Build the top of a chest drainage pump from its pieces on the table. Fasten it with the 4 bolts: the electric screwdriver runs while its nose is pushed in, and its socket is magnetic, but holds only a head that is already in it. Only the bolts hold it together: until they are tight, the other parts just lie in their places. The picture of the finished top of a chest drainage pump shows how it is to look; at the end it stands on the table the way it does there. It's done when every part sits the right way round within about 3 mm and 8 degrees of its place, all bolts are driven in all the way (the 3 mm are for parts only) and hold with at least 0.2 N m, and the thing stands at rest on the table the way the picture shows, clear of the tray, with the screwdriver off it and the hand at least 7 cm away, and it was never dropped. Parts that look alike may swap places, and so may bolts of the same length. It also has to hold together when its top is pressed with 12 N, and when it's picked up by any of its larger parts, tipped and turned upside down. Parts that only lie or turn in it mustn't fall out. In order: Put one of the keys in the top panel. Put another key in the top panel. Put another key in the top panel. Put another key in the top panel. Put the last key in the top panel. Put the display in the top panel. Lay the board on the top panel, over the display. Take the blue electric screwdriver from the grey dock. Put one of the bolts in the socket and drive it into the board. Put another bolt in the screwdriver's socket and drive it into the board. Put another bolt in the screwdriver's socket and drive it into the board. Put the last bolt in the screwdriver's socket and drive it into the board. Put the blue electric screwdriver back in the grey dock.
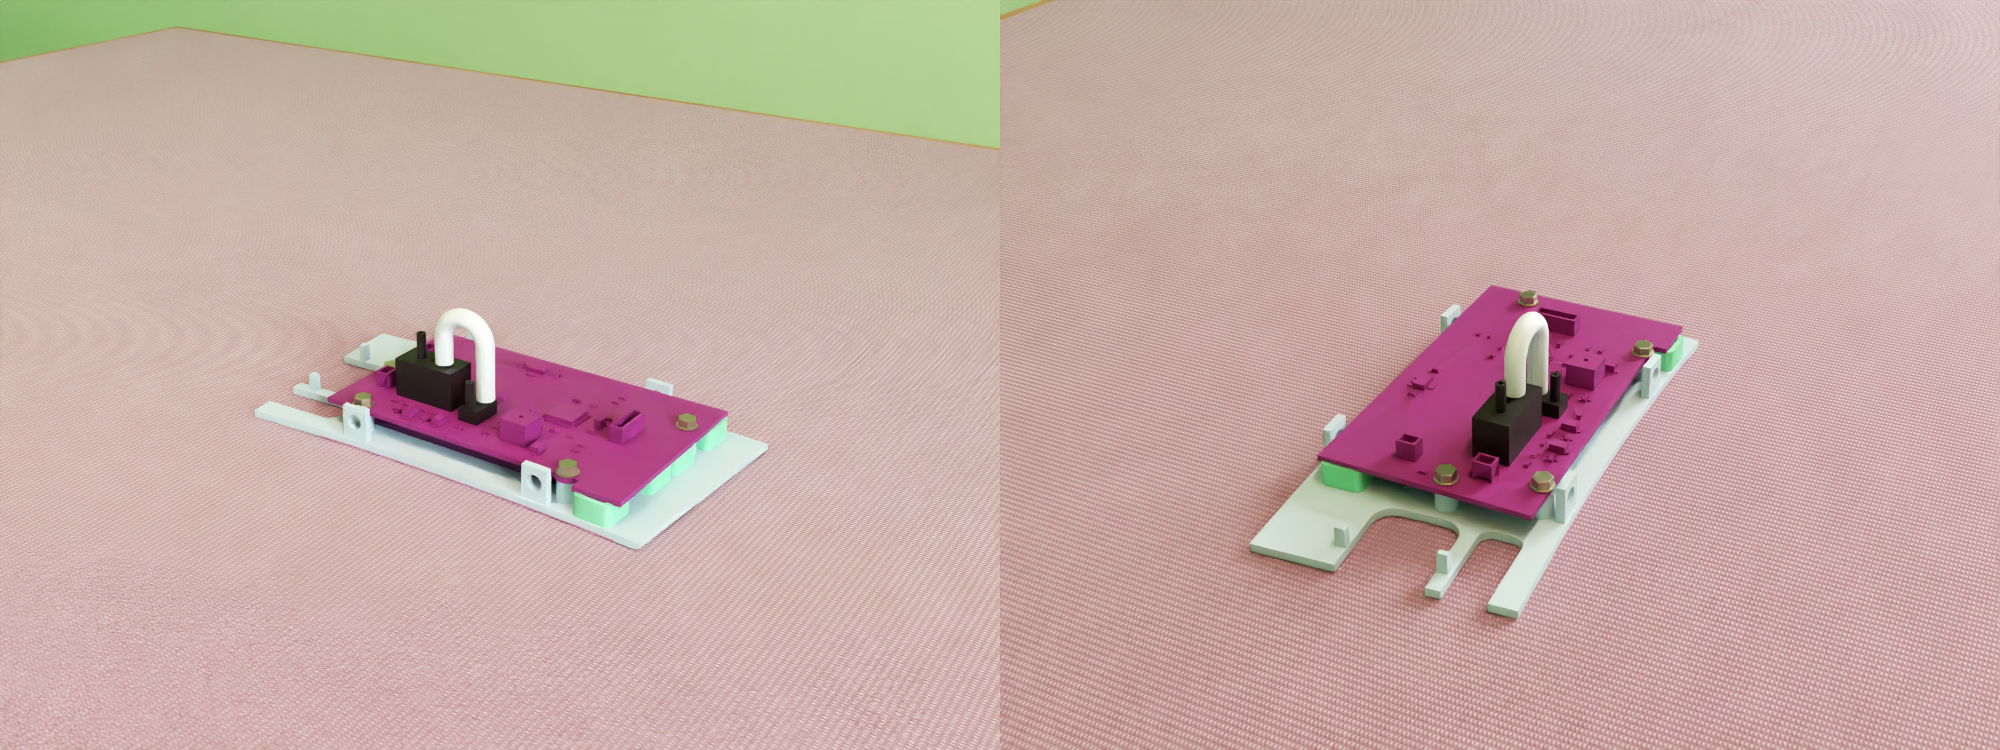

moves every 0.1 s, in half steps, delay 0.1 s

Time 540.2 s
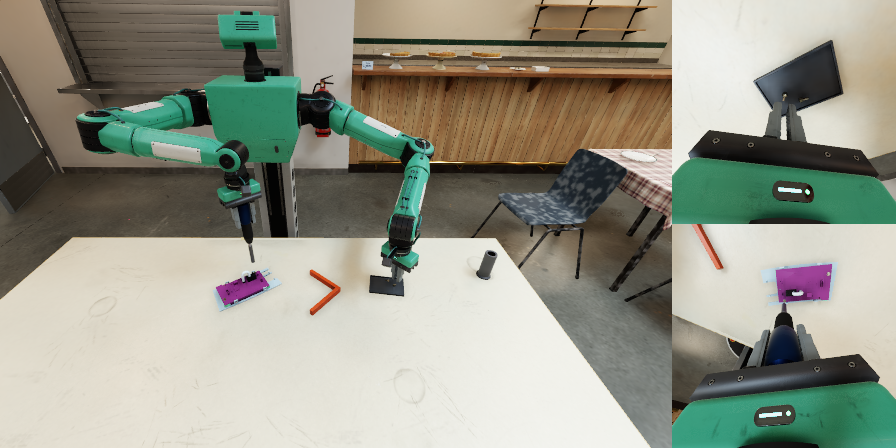C534 R433634445502600498423500436037e341568462 L554681436506600506429500571008e576604520

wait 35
L498500502
L498504502
L500508502500502500500
L500514502
L500516502500502500500
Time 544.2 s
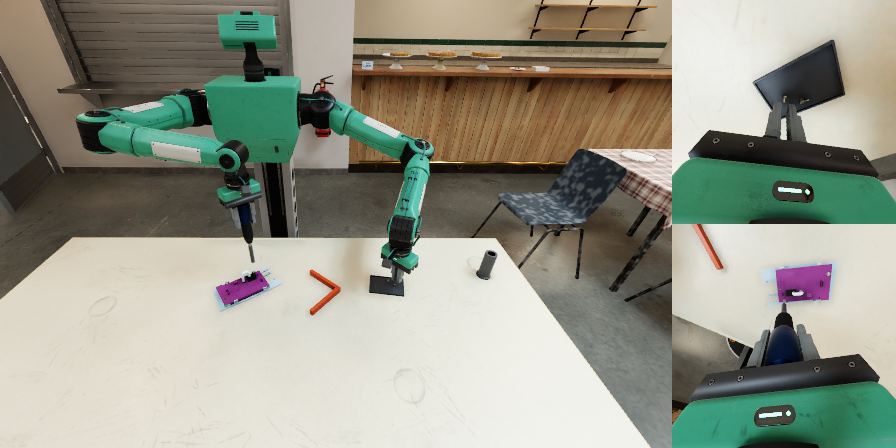C534 R433634445502600498423500436037e341568462 L554682436506600506430500571008e576604519

L500516502
L500510502
L498506502
L496502500
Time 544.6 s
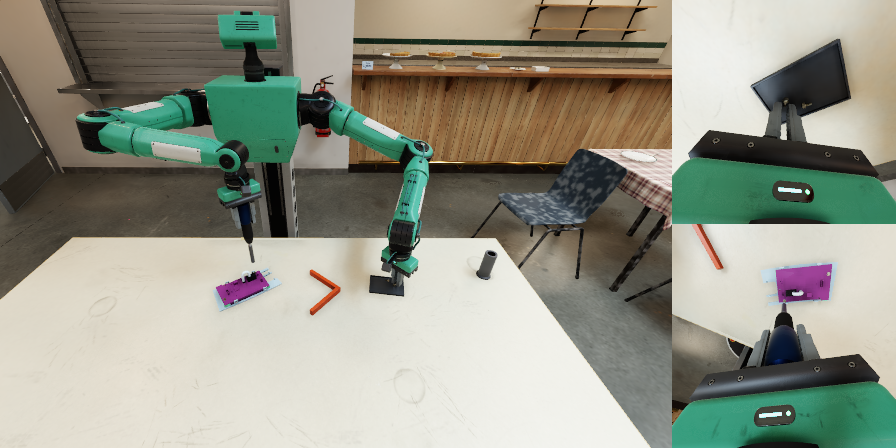C534 R433634445502600498423500436037e341568462 L554686436506600506430499572008e575606519

hold
hold
L498496502500500500492
hold
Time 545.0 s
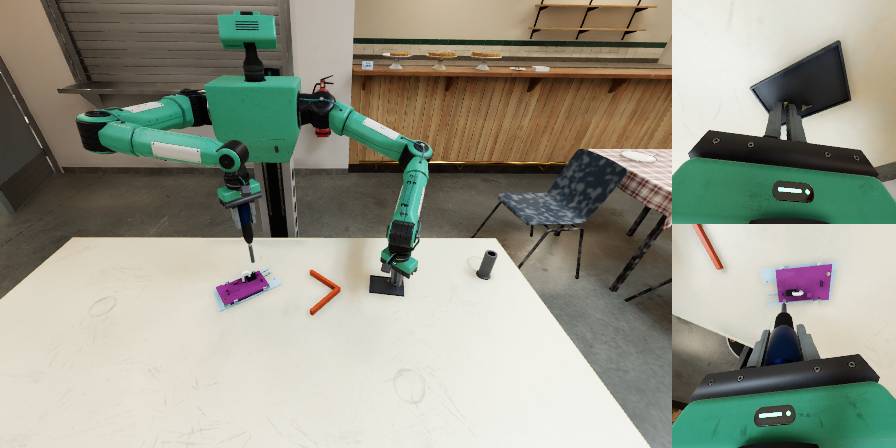C534 R433634445502600498423500436037e341568462 L554686436506600507430499572008e575606519

hold
hold
hold
hold
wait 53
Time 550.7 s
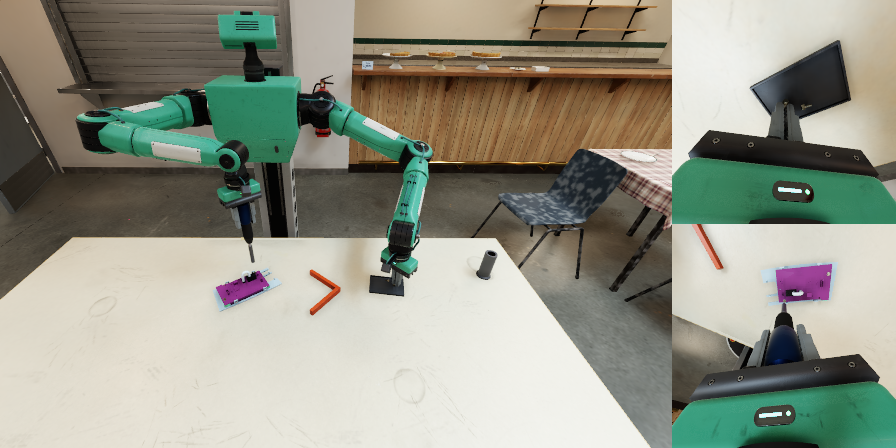C534 R433634445502600498423500436037e341568462 L554686436506600507430499572002e575606519

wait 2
R498490502 L498490500
R498482502 L498480500
R494470501e498482502 L488468501502504502500
R490460497 L474460501503508506500
R479454490 L456462499505516509500e492492481
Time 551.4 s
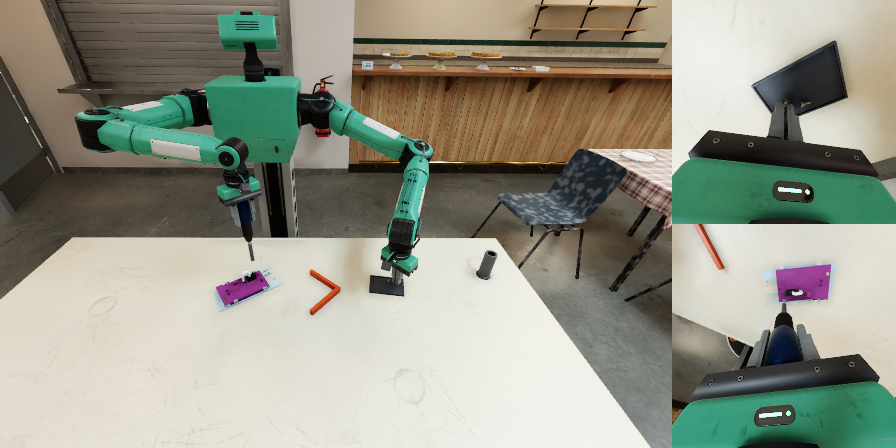C534 R433631445502600498423500436037e341566462 L553683435505600507431499572002e575605519

R470456481 L441470497510520513500
R459460472498500498500 L427480492512524517500
R448466468 L418488491510526521500
R446466464 L417490493511528523500
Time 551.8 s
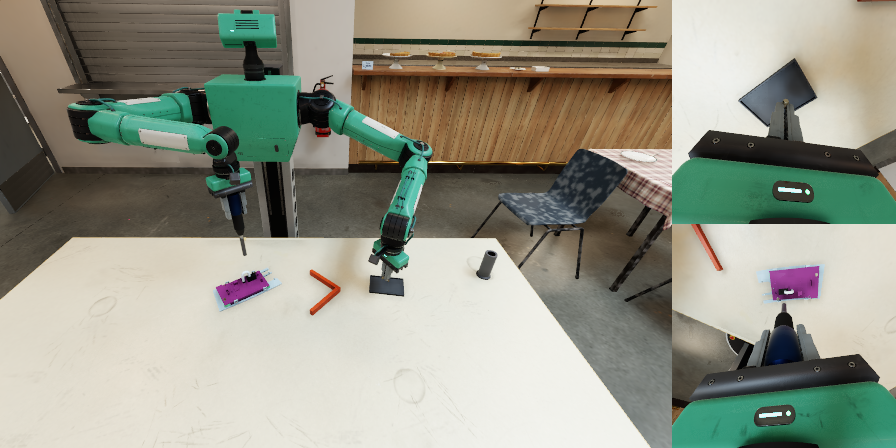C534 R427623441503600497423500436037e336562464 L542677434498599513442488580002e573605514

R446468464 L419488495509528523500
R450472467 L421486493509528523500
R455478475 L421484493507528523500
R466484482 L418486491507528523500e465514458
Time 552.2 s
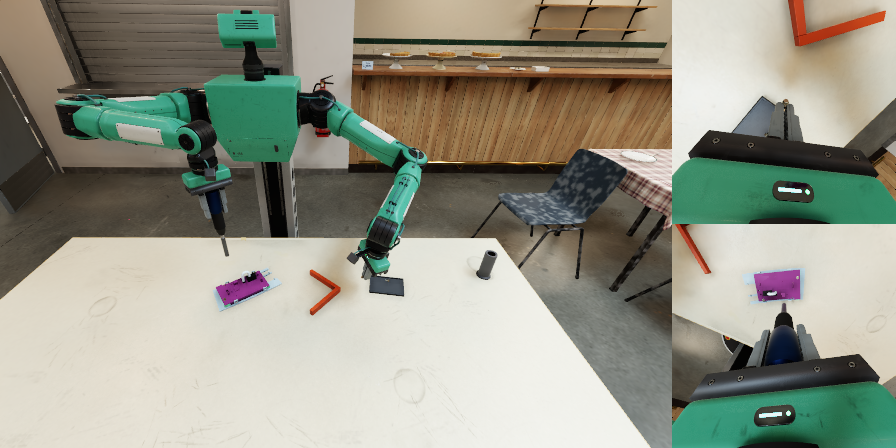C534 R416617433503600497423500436037e327560467 L525675432485596521463474589002e567609507

R475488489 L418488491505526526500
R485492496 L419488493505526526500
L421488495505526526500
L419490495503526528500
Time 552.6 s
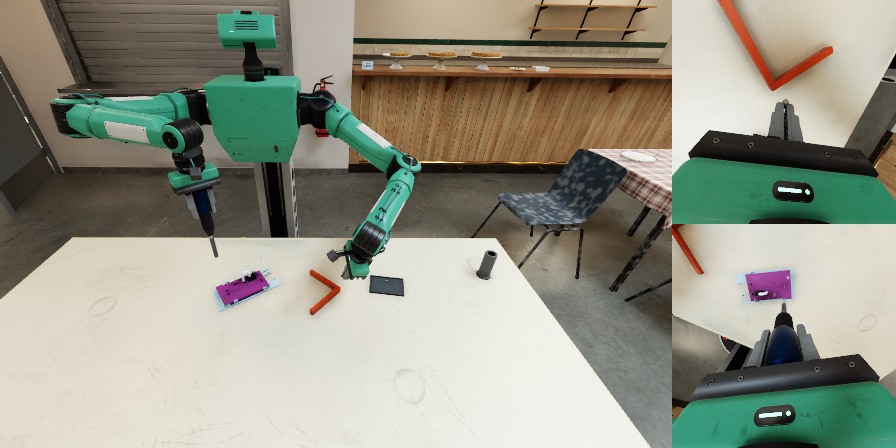C534 R411615430503600497423500436037e324560468 L509673430473592530486466593002e561612500

L421490493501524528500
L421490493501524528500
L420488491501524528500
L419488493499522528500
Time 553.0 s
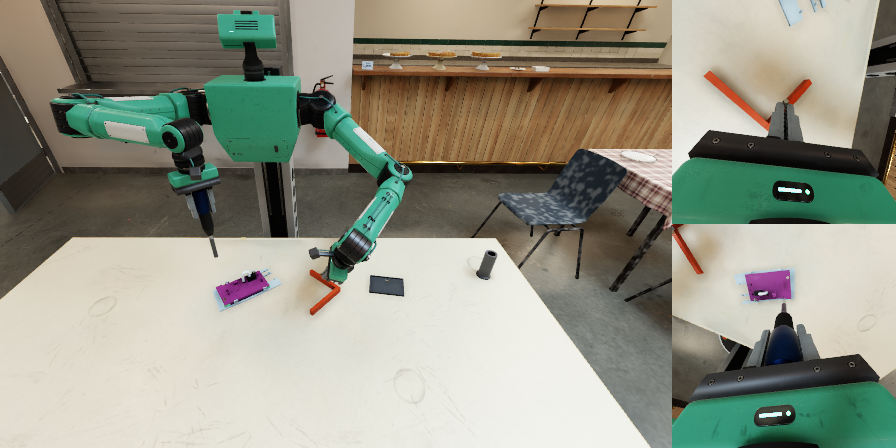C534 R411615430503600497423500436037e324560468 L492671428461584538510464593002e552617493

L421488495499522528500e450516467
L419488495497522530500
L421486493498520532500
L419486493496520533500
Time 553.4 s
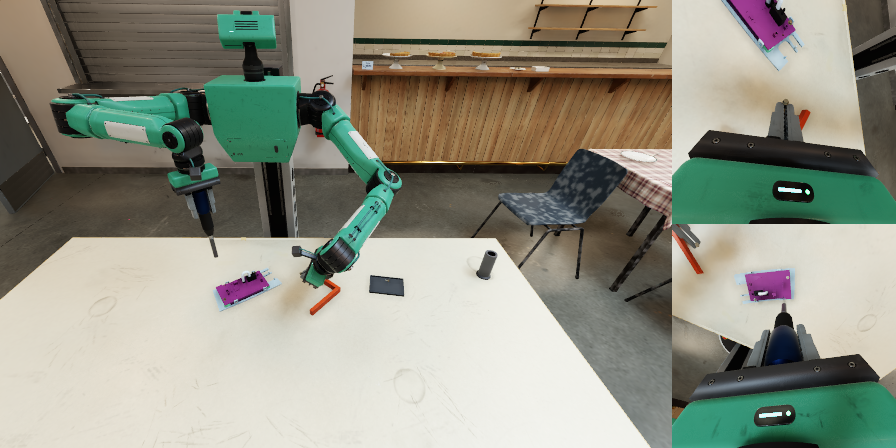C534 R411615430503600497423500436037e324560468 L476669427451575545533468589002e542621487

L419484493495520531500
L419484493495518531500
L419486495496518533500
L421488495494516533500
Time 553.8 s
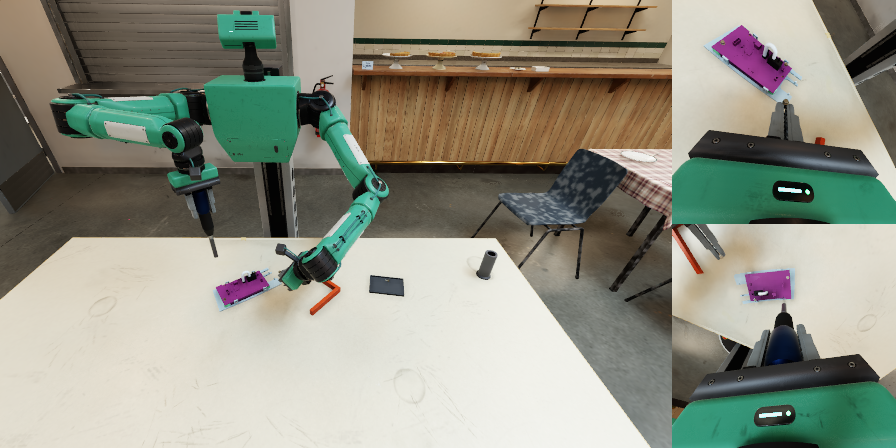C534 R411615430503600497423500436037e324560468 L459667425442564551551480584002e530625482

L423488495494516533500
L425488492492514533500e433504475
L423486493492514533500
L421484493492512533500
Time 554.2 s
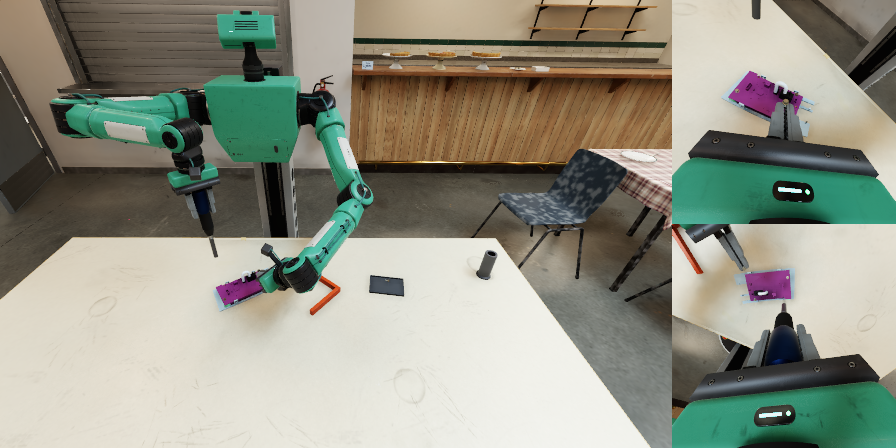C534 R411615430503600497423500436037e324560468 L443665423434551556564498577002e517628478

L421486497492512533500
L426488500493510531500
L430490504495508525500
L439492515494504517500
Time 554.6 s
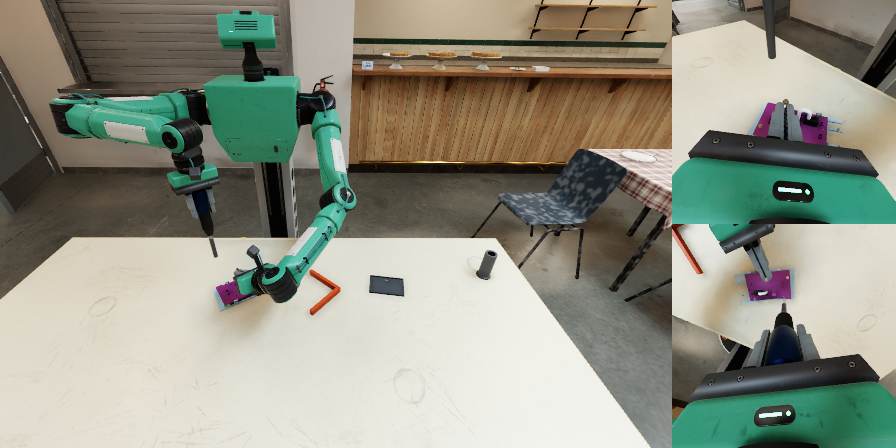C534 R411615430503600497423500436037e324560468 L428663421429539559568516571002e502629474

L447492526495502511500
L459494533499500506500
L468494534
L479498529
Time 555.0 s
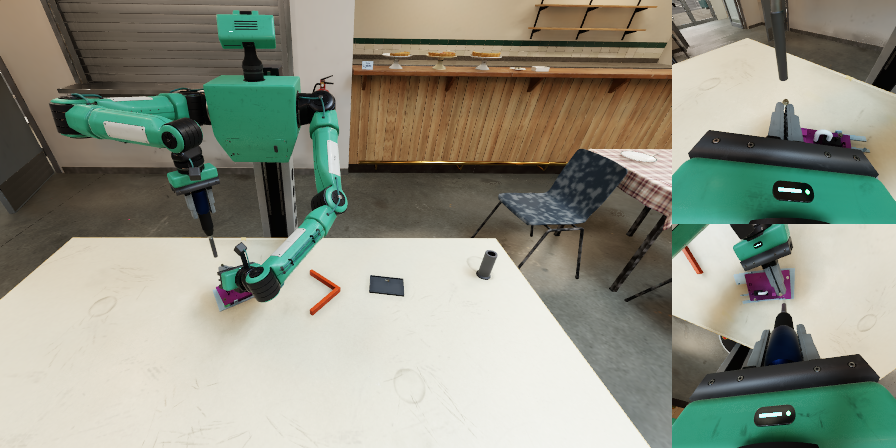C534 R411615430503600497423500436037e324560468 L415661425427533560568526569002e497632476

L488498519
hold
hold
hold
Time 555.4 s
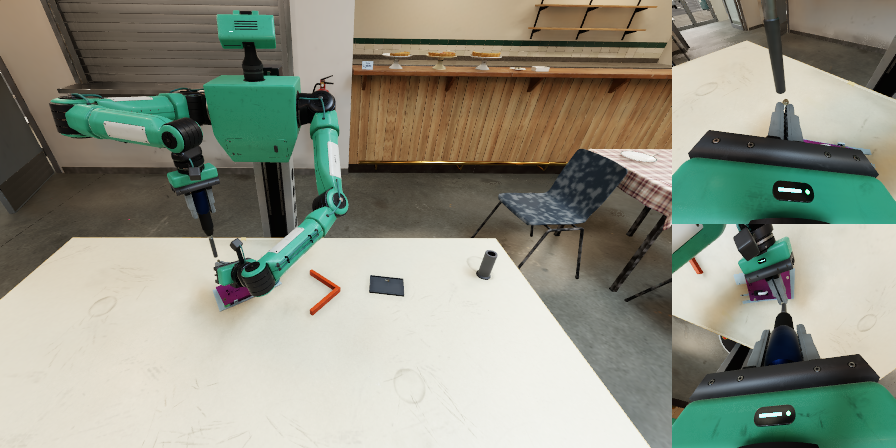C534 R411615430503600497423500436037e324560468 L412661429427532560568526569002e498635478

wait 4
L500498504
Le497490492
hold
hold
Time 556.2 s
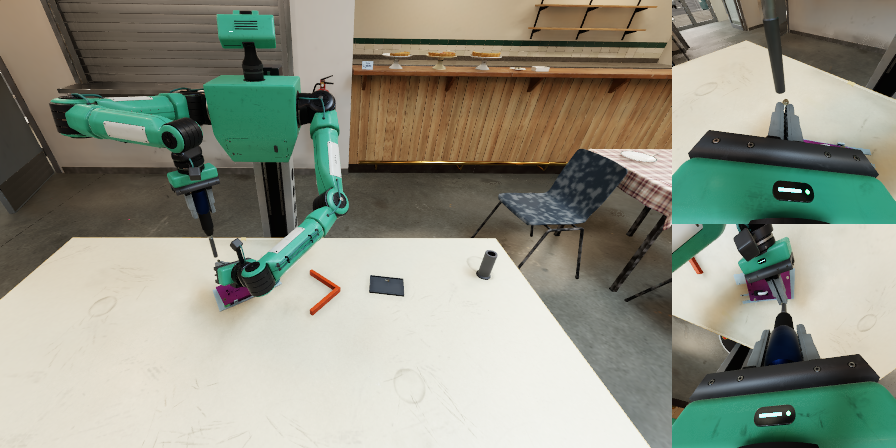C534 R411615430503600497423500436037e324559468 L412661429427532560568526569002e498634478

hold
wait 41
L500496502
L500492502
L498488502
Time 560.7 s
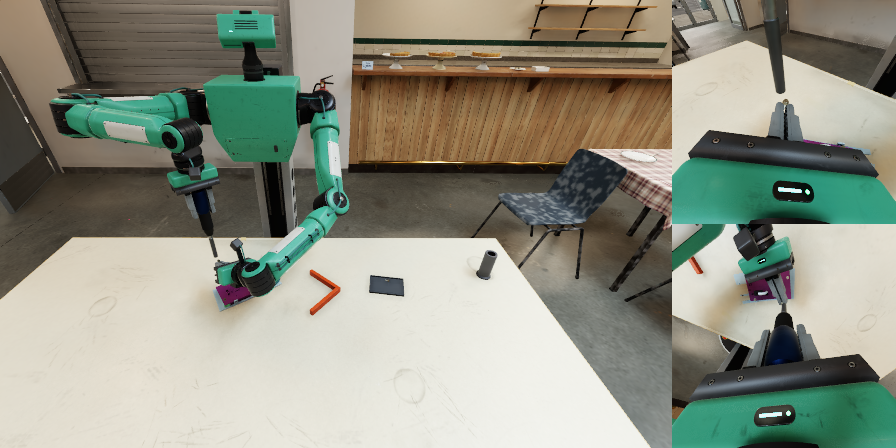C534 R411615430503600497423500436037e324559468 L412661429427532560568526569002e498634477

L500484500498500500500
L500482500
L502484500
L500488502
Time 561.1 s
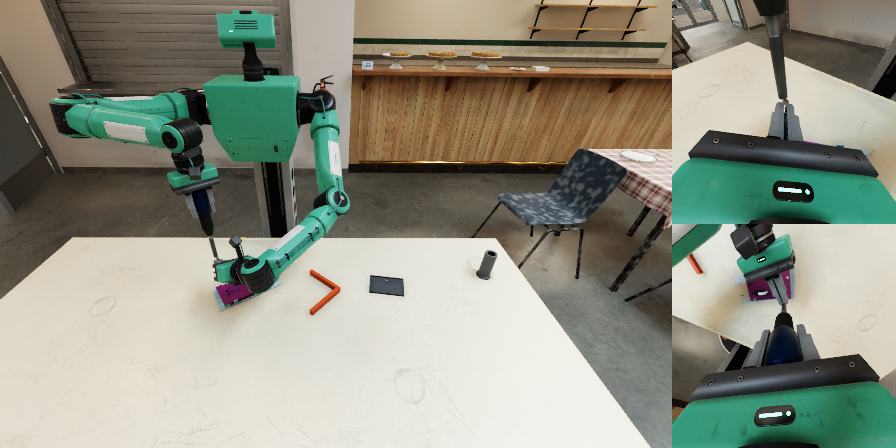C534 R411615430503600497423500436037e324559468 L411658429427533560568526569002e499633477

L500490502
L500492502
L500494502
L500494502
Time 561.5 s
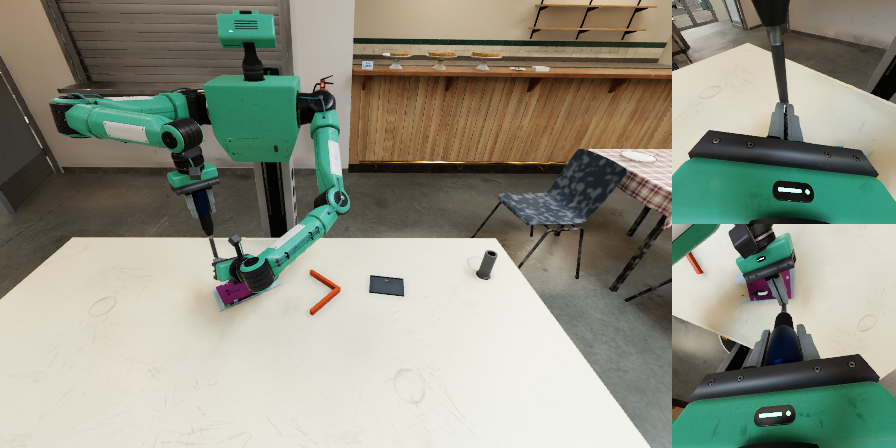C534 R411615430503600497423500436037e324559468 L411657429427533560568526569002e499633477

hold
hold
hold
hold
hold
hold
L500496502
hold
L500496502
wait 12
L500496502
L498496502
L496496500
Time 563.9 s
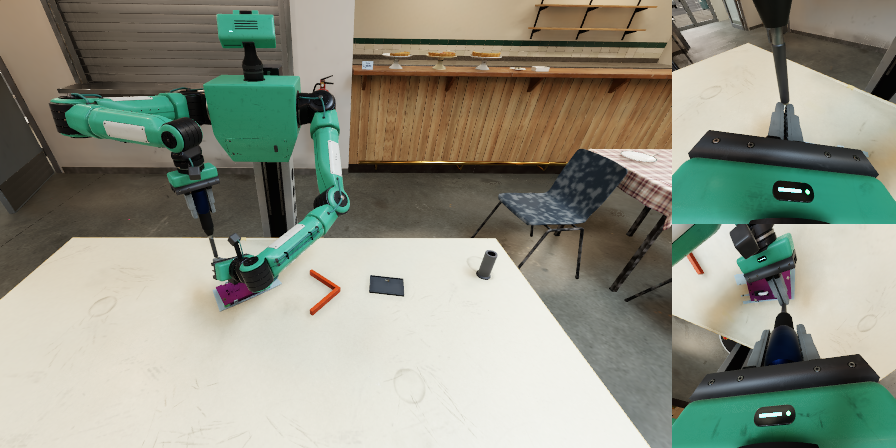C534 R411615430503600497423500436037e324559468 L411657429427533560568526569002e499632476

L496496500502500498500
L500496502505500493500
R502498504 L502496504511500489500
L505496506518500484500
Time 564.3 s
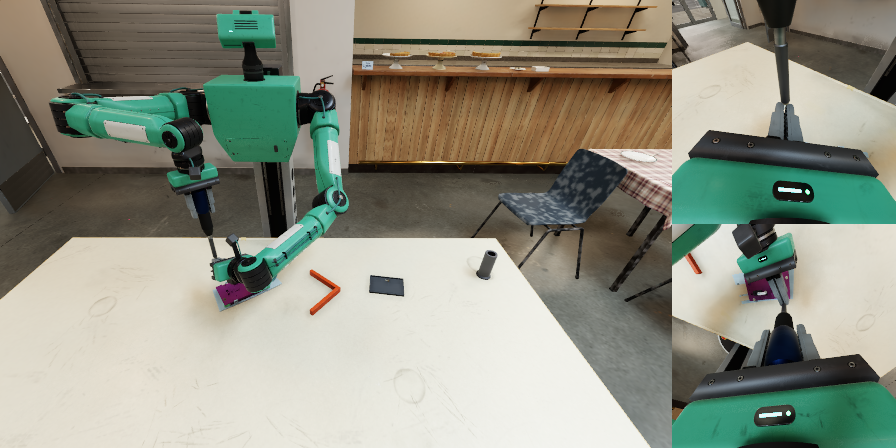C534 R411615430502600497423499436037e324559468 L411657428428533560568524569002e498632476

R502498504502492500500 L503496506520500484500
R500498502502476500500 L503496506518500484500
R500498502502456500500 L503496506515500486500
R500498502500434500500 L502496504509500491500
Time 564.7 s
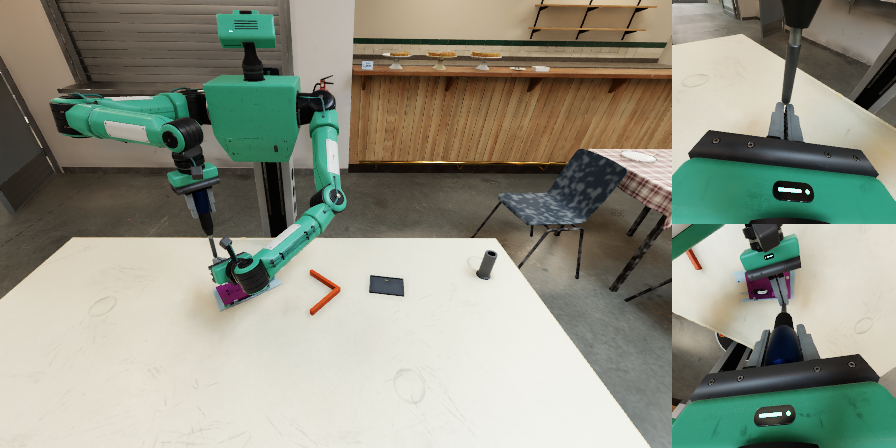C534 R411615430502600497428500430037e324559468 L411657429432534565570507571002e496630474

R500498502500420500500 L502496502
R500498500500412500500
R498498500502412500500
R498496500502414500500e504508498
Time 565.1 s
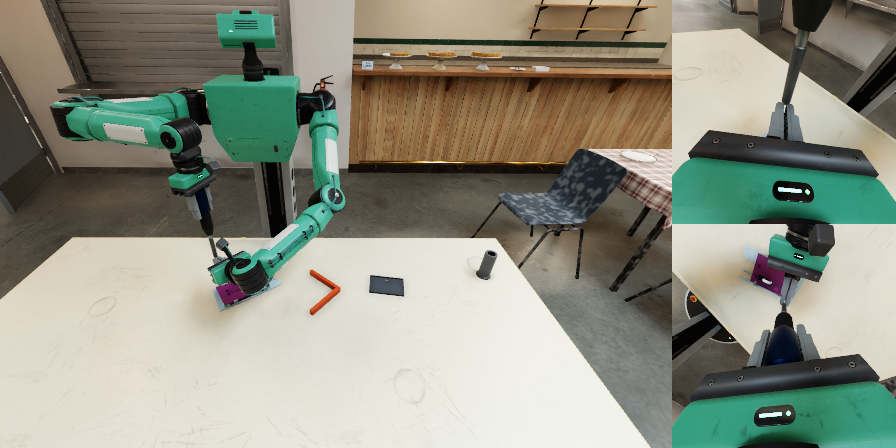C534 R411615430503600498466499406037e324562468 L411656429433534566571501571002e495629474

R500494502502422500500
R500494502500438500500
R502494502500458500500 L502500504
R500494502502480500500 L502502504
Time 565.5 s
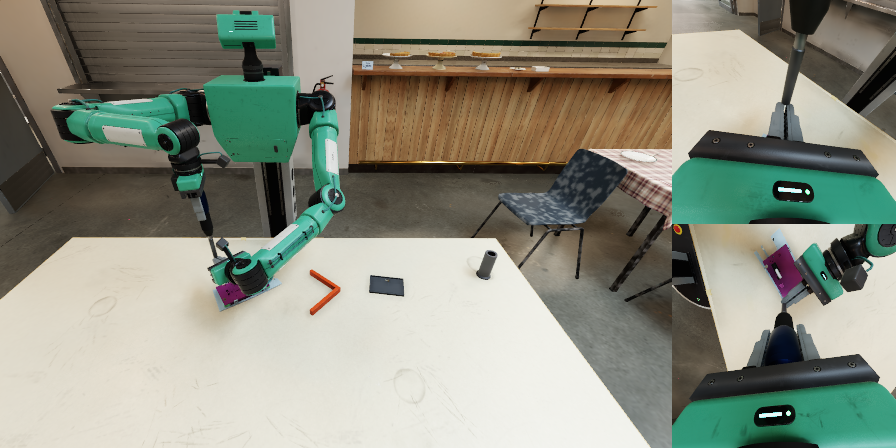C534 R411615429503600500528499404037e324563468 L411656429433534566571501571002e495629474

hold
L500502502
hold
hold
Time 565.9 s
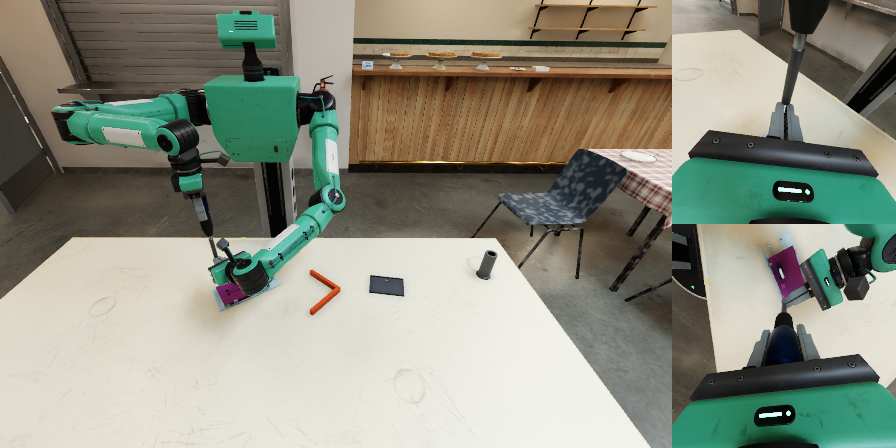C534 R411615429504600501537500407037e324564467 L411656429433533566570501571002e495629474

hold
hold
hold
hold
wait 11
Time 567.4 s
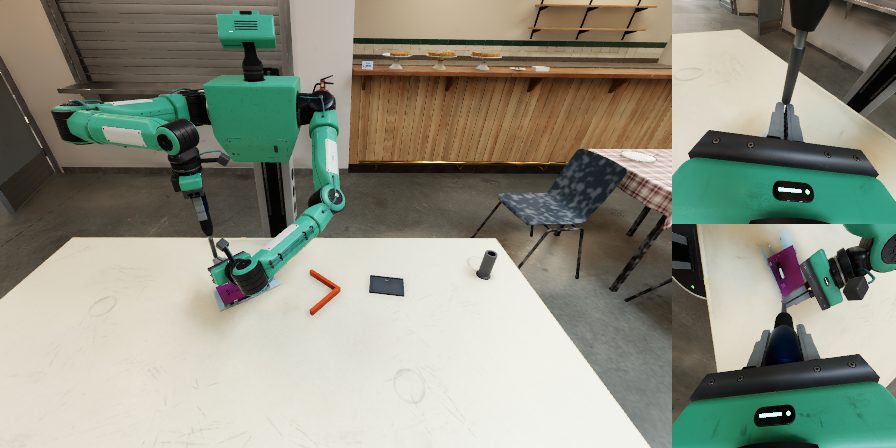C534 R411615429503600501537500407037e324564467 L411657429433534566570501571002e495629474

hold
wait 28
L502496504
hold
L502494502
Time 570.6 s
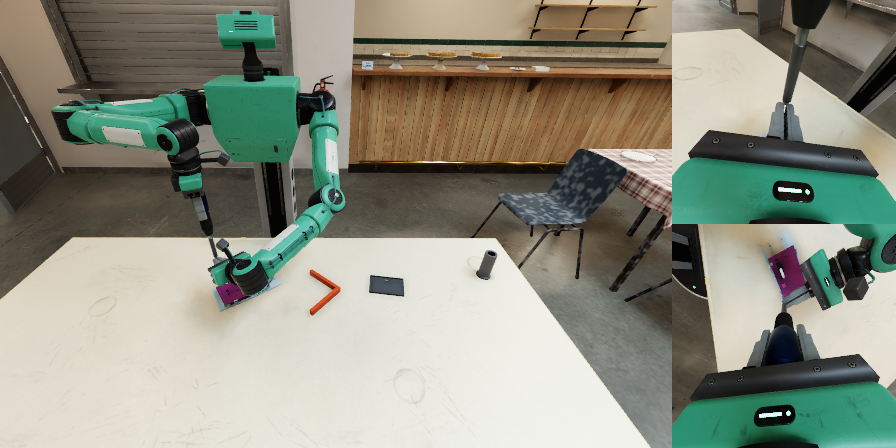C534 R411615429503600502537500407037e324564467 L411657429433534566570501571002e495629474

L500496502500500500515
L500496502500500500507
L500498504
hold
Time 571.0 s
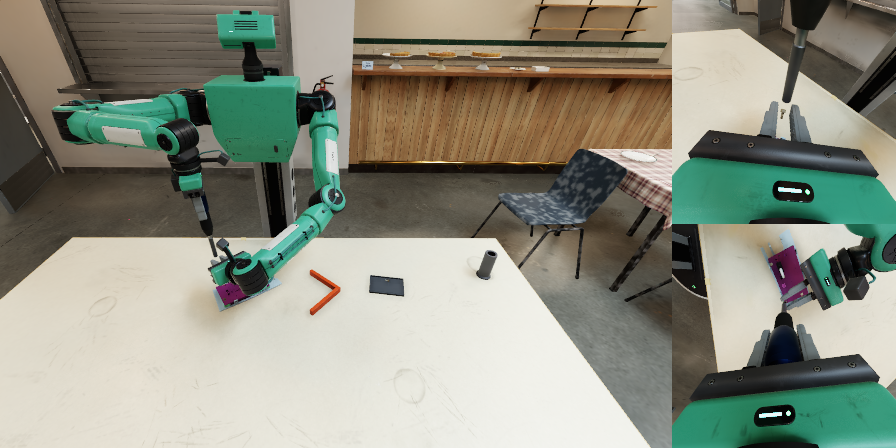C534 R411615429503600502537500407037e324564467 L412657429433534566570501571010e495629474

hold
L502496502
L504496502
L508494495
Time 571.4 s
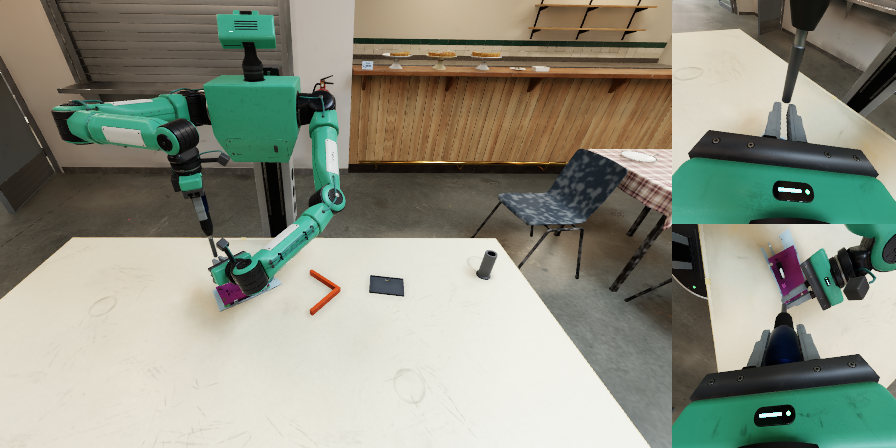C534 R411615429503600502537500407037e324564467 L412657429433534566570501571009e495629474

L515492488
L524496479498498498500
L533506472495498494500
L532534466491496489500
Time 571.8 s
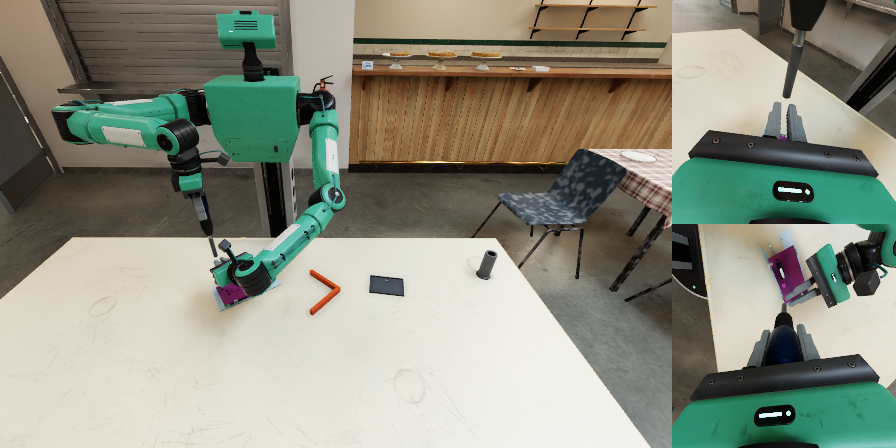C534 R411615429503600502537500407037e324564467 L414656426433534566570501571009e495627473

L524562467488494485491
L514580480486492483500
L505580491484492484500
L502572500488494485500
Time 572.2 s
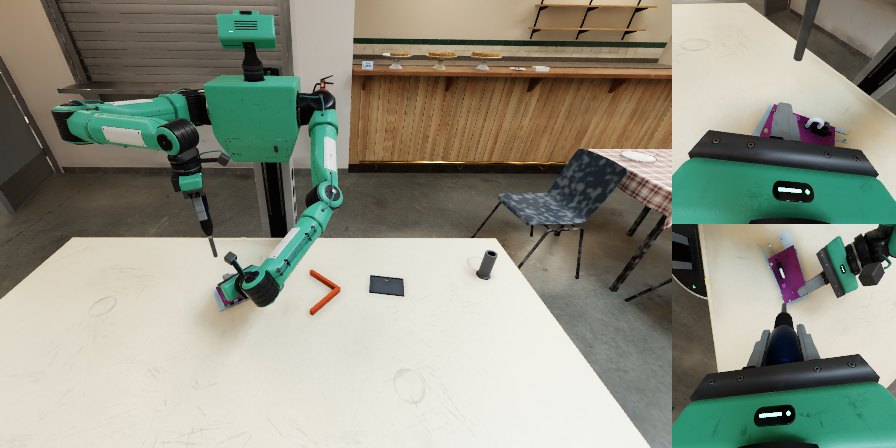C534 R411615429503600502537500407037e324564467 L420667419434545560567500574000e493625471

R502500504 L500556504493496491500
R500510504 L498538504496498496500
R500520504 L498524504
R502530504 L498512502
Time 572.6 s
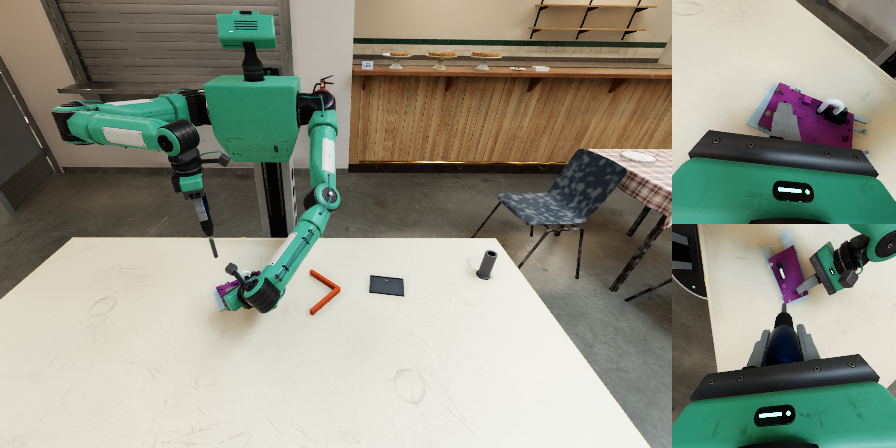C534 R411616429503600502537500407037e324564467 L420680419436553555565500576000e491627472

R503538506 L500510504
R503542506 L500504504
R500544504 L501506506
R500546502
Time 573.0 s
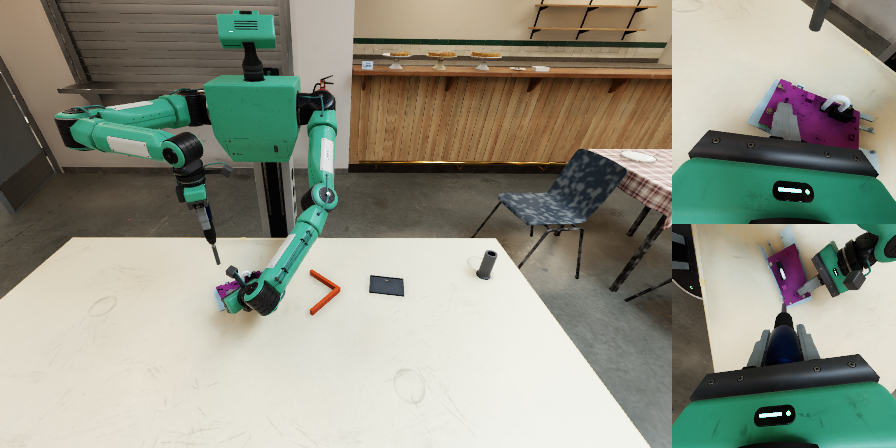C534 R411624430503600502537500407037e324568467 L419682419435553555565500576000e489627472

R502546502
R502538502
R502532502
R502526502
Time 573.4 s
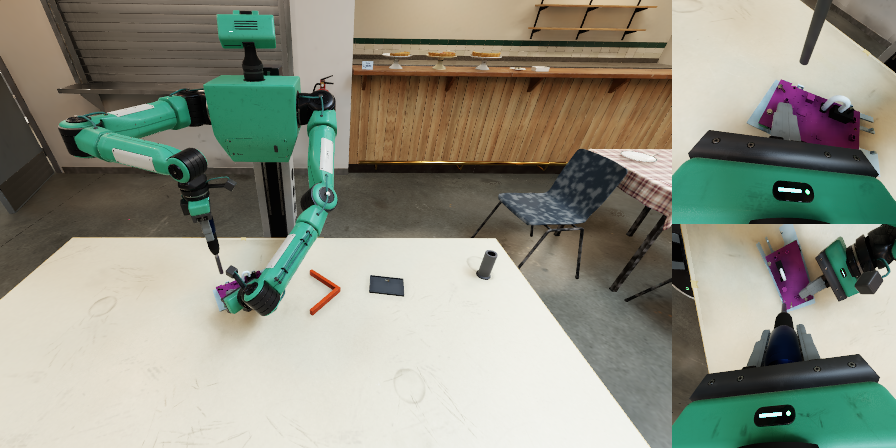C534 R411634430503600502537500407037e324574467 L419682419435552555565500576000e489627472

R500522500e504508498
R500516500
R502508502
R502504504
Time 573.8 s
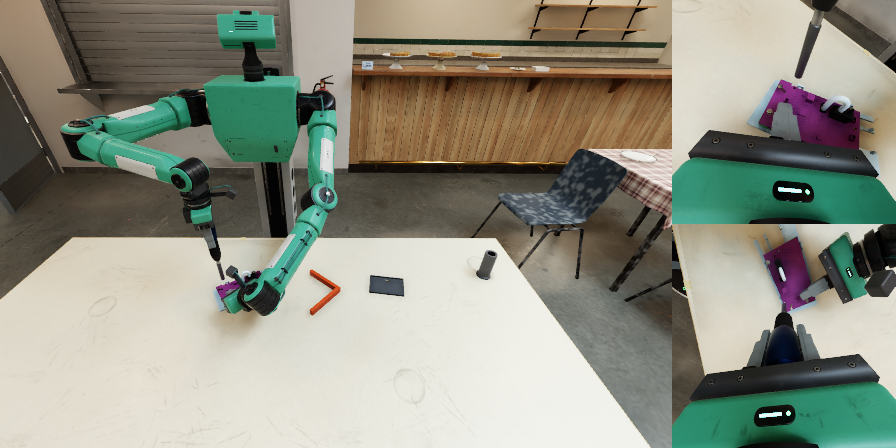C534 R411640429503600502537500407037e325576466 L419682419435552555565500576000e489627472

R500500502
hold
hold
hold
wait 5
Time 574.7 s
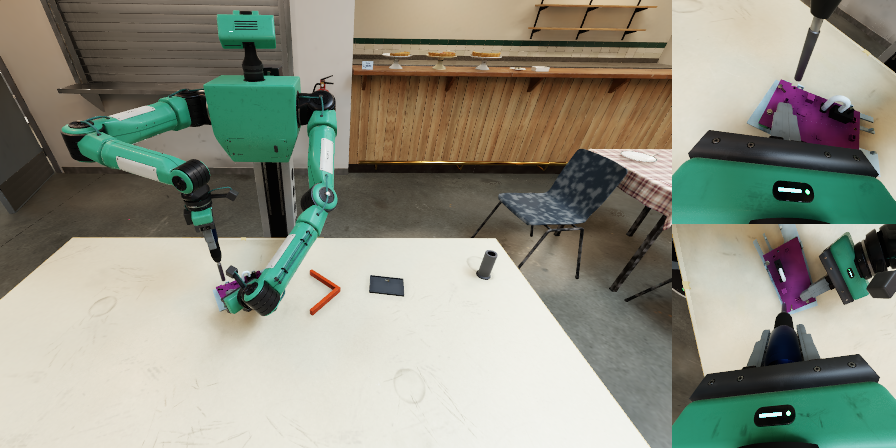C534 R411641430503600502537500407037e325576466 L419682419435552555565500576000e489627472

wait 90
R500494502
R500488502 L503504506
R500476502 L503500506e500492496
R498462502 L503494506
R494448503 L502486504
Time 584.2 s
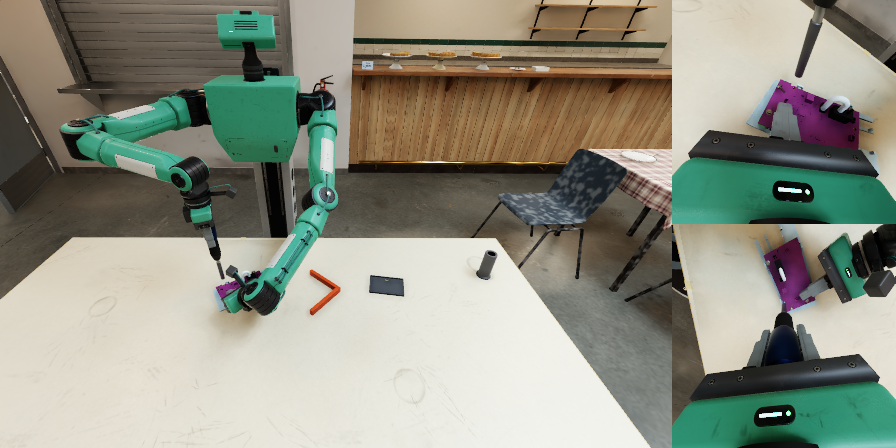C534 R411638430503600502537500407037e325575467 L419682419435553555565500576000e489627472

R484434500 L504474502
R468426498 L510466499
R450432500 L514458496500500498500
R432444506 L512456497500498496500
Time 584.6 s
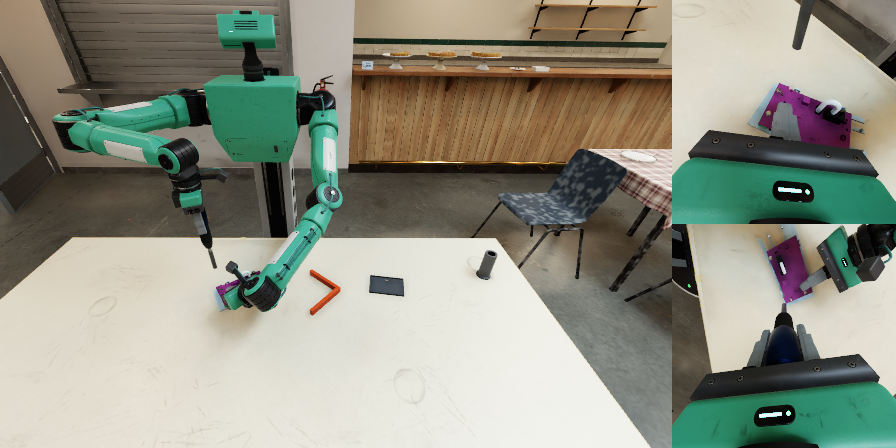C534 R408627429503600502537500407037e321569468 L420678419435553555565500576000e493626472

R413460510 L508460495499496490500
R399472513 L504470500498494484514
R395482516e423496553 L496482504496492478508
R395488516 L493494509495488472504e520490496
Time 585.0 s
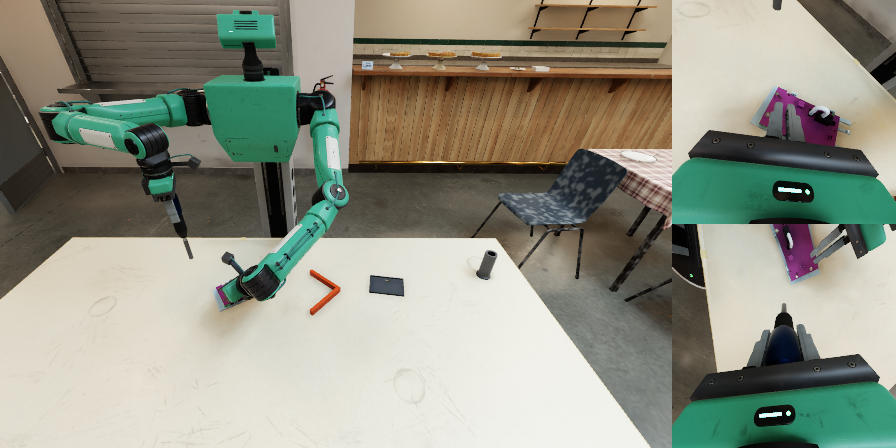C534 R388618431504600501537500407037e308566476 L422670417439559552562495578012e498624471

R395492516 L491500511495486470500
R397492516 L493502511494484468500
R405492513 L491506511494482468500
R420490509 L489504509492482469500
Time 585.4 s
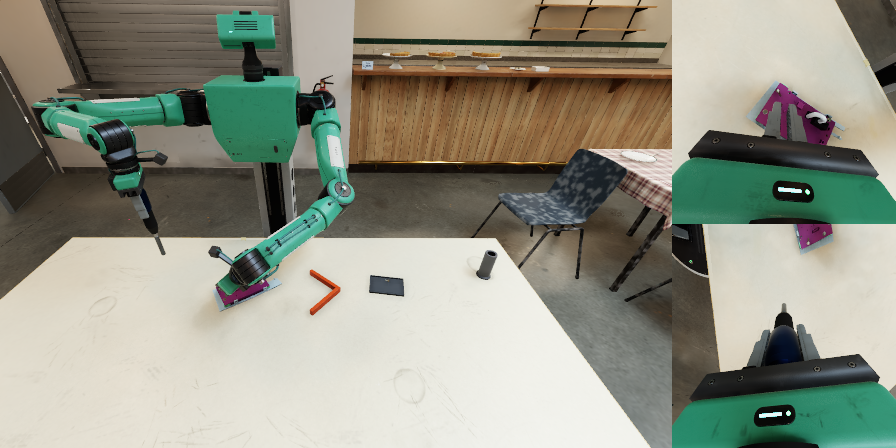C534 R366617434504600502537500407037e292567489 L420670419448574544552486584010e503623471

R444490506 L491502509490482469500
R468490504 L493500509491482471505
R486492504 L493502509491482471500
L491502509491480471500
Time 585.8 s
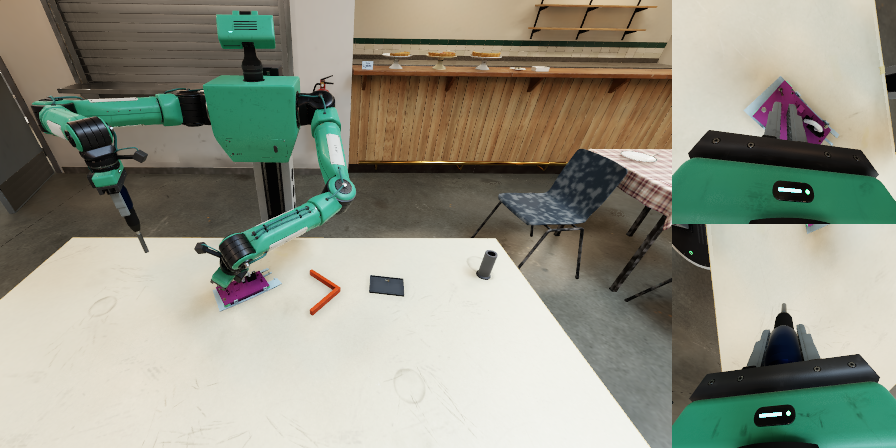C534 R355616434504600502537500407037e285567497 L417671421461586533536481591015e504620470

L491502509489480473497
R502496502 L491502511487480473500e491480489
L493502509487480473500
L493498509487478473500
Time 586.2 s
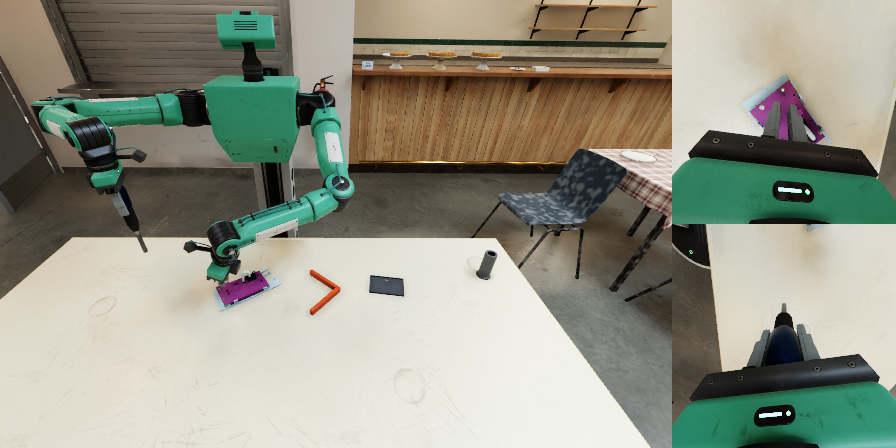C534 R355616434503600502537500407037e285568497 L415672422476595521519484597012e503617468

L493500509485478476500
L493502509483478476500
L495506509485480477500
L497510506488482481500
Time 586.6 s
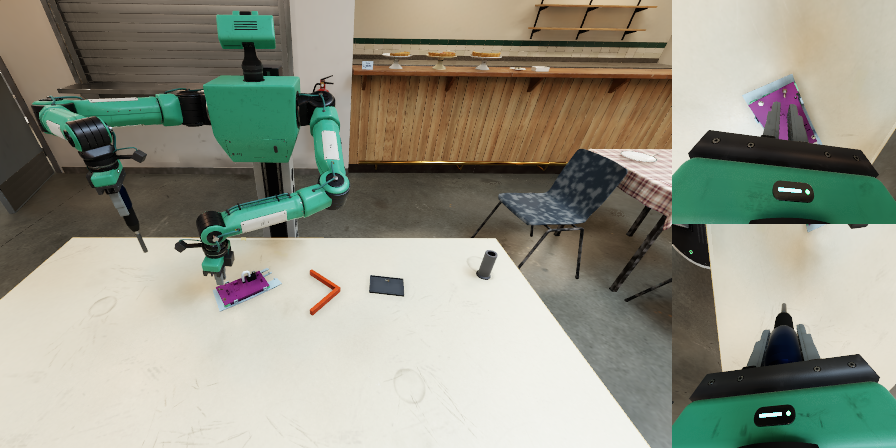C534 R355616434503600502537500407037e285568497 L413673424491599508501493600012e500613466

L497514506490486487500
L496514504493492491500
L500516504495496494500
L500512502
